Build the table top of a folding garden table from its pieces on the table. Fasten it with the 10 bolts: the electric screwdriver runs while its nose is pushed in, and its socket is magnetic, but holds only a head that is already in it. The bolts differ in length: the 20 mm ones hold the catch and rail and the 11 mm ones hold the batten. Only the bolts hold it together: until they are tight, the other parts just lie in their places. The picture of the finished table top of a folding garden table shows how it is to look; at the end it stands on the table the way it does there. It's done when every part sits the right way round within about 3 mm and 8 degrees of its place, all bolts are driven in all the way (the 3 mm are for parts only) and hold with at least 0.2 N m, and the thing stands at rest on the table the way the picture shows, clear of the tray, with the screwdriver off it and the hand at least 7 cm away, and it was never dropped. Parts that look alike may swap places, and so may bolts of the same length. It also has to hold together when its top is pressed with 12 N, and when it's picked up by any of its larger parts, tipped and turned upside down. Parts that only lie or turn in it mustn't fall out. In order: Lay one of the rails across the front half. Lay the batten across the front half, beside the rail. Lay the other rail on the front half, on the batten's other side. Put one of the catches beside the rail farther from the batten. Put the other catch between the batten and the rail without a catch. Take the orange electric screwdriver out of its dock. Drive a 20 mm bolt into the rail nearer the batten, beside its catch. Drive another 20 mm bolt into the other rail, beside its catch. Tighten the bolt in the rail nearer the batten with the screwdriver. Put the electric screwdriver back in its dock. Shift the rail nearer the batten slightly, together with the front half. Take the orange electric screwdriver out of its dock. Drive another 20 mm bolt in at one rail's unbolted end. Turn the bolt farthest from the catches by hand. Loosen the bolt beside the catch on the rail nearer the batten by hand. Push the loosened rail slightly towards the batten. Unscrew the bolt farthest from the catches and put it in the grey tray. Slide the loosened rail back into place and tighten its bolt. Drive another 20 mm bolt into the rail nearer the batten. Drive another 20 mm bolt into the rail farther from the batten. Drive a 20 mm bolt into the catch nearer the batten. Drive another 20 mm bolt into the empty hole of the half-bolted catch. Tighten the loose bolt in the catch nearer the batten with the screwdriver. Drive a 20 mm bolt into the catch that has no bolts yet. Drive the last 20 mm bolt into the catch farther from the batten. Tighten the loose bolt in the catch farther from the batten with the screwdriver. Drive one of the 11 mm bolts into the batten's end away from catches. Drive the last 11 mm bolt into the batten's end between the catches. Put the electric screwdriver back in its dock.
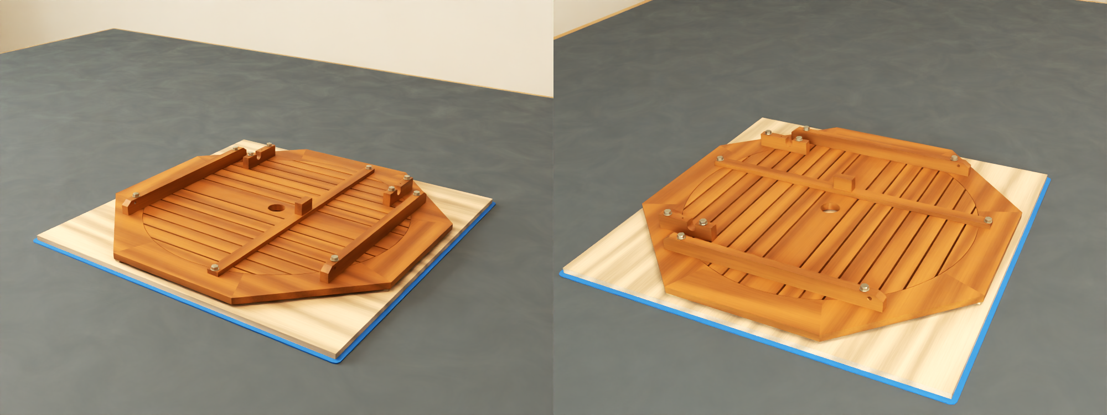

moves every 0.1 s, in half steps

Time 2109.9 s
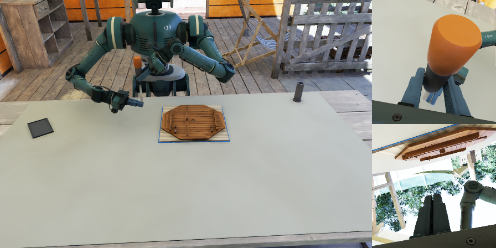C535 R448674546597519488513499599002e347665610 L445636540422561484479499598029e546645574

R502500500
hold
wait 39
R500500500500500500504
R498498494
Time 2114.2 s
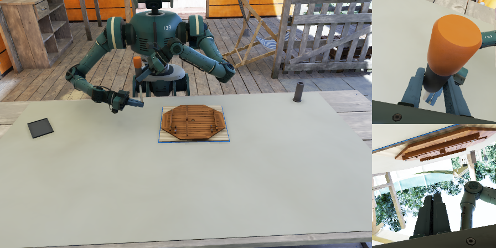C535 R448674546597520488513500599002e347665610 L445636540422561484479499598029e546646574

R499496486
R499494482
R497494482
R496494490
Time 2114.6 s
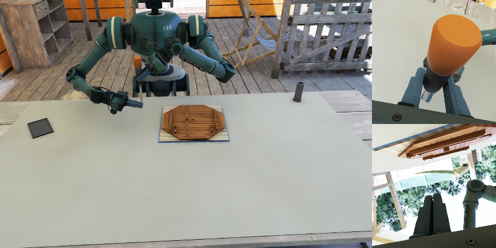C535 R447673542597520488513499599002e348665608 L445636540422561484479499598029e546646574

R500492496
R500492500
R500494500
R500492500
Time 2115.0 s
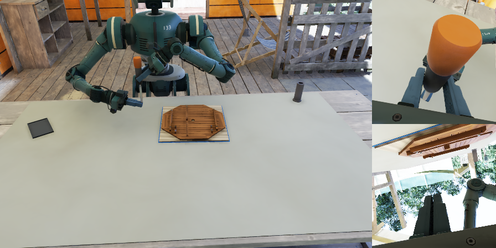C535 R447671542597520488513500599002e348664607 L445636540422561484479499598029e546646574

R500492500
R500490500
R500490500
R500490500
